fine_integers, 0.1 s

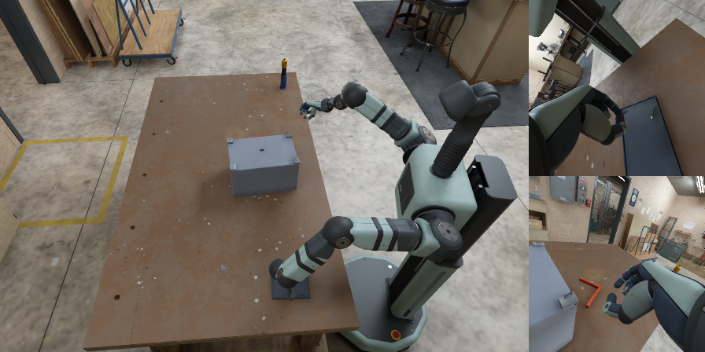R 523 -475 262, 52 27 -81, 68 -70 20, 5, tips 14 26 91, 15 52 92, 5 36 62, -8 34 55. L 444 250 60, 3 -2 -100, 78 62 1, 0, tips 14 -33 91, 16 -44 92, 6 -37 58, -9 -35 52. Base. Camera 486 799 1251, 11 -66 -75, -99 -17 0
52340,-47515,26190,-27001,-11910,-9566,538,1448,2631,9060,1514,5235,9168,541,3623,6240,-821,3366,5526,44362,24997,5954,13440,27943,-89,0,1418,-3303,9060,1585,-4373,9160,571,-3704,5795,-873,-3478,5211,0,0,0

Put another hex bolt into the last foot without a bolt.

52297,-47665,26132,-26985,-11889,-9577,484,1459,2680,9062,1512,5236,9163,538,3625,6251,-823,3363,5459,44348,24876,6003,13451,27946,-59,0,1395,-3414,8970,1593,-4186,9049,566,-3717,5739,-873,-3477,5221,-227,-2503,-252
